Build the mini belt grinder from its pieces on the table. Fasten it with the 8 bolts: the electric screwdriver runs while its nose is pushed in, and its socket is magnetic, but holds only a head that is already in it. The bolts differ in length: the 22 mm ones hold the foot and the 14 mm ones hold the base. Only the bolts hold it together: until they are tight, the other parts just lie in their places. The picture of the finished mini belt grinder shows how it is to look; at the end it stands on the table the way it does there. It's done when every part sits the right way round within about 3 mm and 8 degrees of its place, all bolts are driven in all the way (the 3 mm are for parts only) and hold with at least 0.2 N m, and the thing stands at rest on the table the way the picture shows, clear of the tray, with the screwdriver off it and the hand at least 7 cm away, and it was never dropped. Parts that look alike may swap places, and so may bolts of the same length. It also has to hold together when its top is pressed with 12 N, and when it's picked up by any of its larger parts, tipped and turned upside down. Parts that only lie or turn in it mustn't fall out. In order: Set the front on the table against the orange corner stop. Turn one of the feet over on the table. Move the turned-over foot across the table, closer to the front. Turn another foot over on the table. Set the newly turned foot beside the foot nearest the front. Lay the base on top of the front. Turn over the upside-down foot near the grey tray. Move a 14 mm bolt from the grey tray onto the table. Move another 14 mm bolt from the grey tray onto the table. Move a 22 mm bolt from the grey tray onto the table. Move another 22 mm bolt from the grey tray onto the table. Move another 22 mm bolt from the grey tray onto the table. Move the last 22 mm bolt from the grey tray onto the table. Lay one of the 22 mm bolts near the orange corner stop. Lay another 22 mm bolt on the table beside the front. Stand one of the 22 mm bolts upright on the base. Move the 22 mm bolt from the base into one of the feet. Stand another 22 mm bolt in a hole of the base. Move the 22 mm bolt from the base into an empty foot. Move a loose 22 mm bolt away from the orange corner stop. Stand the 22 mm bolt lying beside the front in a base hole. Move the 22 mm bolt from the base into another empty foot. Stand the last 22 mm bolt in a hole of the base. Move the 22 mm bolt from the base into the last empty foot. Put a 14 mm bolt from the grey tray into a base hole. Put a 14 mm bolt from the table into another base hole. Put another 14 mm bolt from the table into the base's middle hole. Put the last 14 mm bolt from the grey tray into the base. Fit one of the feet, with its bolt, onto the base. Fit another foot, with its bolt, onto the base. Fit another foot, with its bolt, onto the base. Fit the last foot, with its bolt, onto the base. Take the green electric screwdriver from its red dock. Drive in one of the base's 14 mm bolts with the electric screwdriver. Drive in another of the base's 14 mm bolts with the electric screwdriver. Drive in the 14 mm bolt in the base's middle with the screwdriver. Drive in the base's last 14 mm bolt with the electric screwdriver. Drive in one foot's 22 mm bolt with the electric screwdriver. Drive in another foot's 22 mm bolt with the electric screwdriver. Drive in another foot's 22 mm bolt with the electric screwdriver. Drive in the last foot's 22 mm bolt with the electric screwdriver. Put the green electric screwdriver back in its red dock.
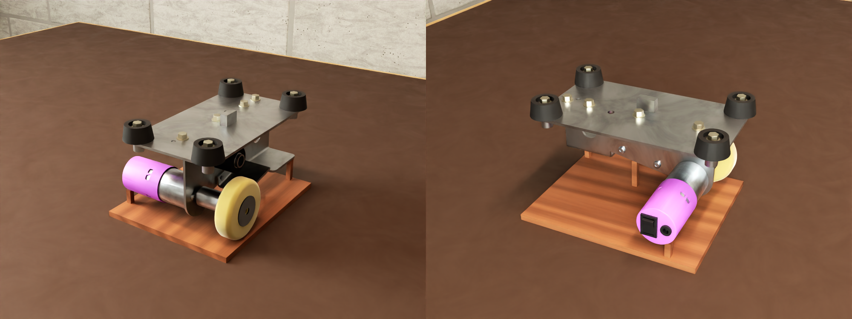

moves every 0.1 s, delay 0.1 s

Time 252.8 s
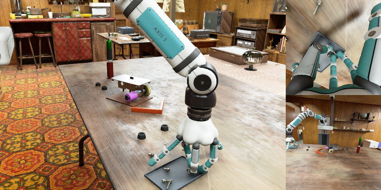C520 R536606395500600500538500408018t500483646i612464629m510514646r490513646l387463629e460477411

Rt500504500r502496500
R499500500t500504500m497496500r503496500
Rt500499500m497496500r503496500
Rt500501499m499499499r501499499
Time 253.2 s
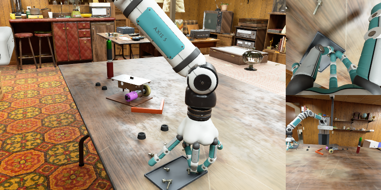C520 R536606395500600500538500408010t500487647i612464629m508511647r492510647l387463629e460477411

R499500501t500505497i496501503m498498497r502498497l502501502
Rt500507496i494502505l505502505
Rt500506497i494502505m498498498r503498498l507503506
Rt500504498i494502505m498498499l507502506
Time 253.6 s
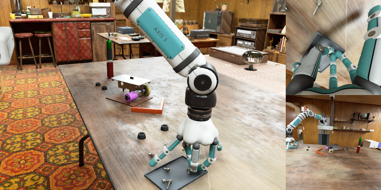C520 R536606395500600500538500408007t500489645i609465632m507509645r493509645l389464631e460477411

Ri494502505l506502505
Ri494502504l506502504
Ri494502504l503501502
Rt500503499i494502504m497499499
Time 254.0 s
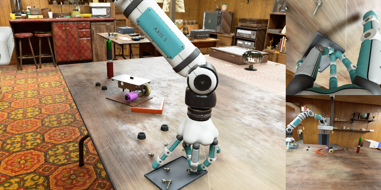C520 R536606395500600500538500408006t500489645i601467638m507509645r493508645l399467639e460477411

R499496500i494502504l503501502
R499490500i495502503l504501503
R502487504501502500500i496501502m498498499
R508488512501505500500
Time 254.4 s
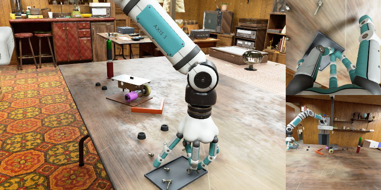C520 R536604395500600500538500408005t500490645i595469642m507509645r493508645l401468640e460476411

R516493523500508500500r503499499l499500499
R525497531500511500500m497498498
R527500533500512500500
R523501530500512500500r503498499l501500501
